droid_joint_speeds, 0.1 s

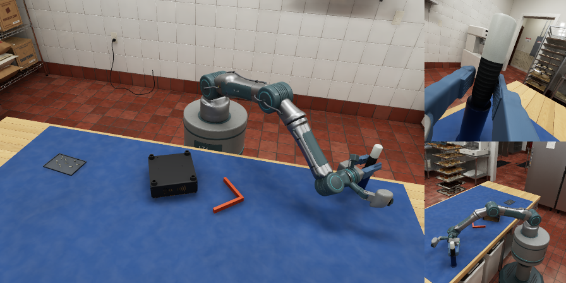R joints -47 68 59 94 85 52, 351 716 134, -65 76 -1, 76 65 0, 36. Torso joints 56. Base. Camera 1374 280 884, -79 -17 -59, -23 97 3

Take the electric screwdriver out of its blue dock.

[-0.02, -0.02, 0.04, 0.01, -0.01, -0.03, 0.60, 0.000, 0.000, 0.000, 0.00]
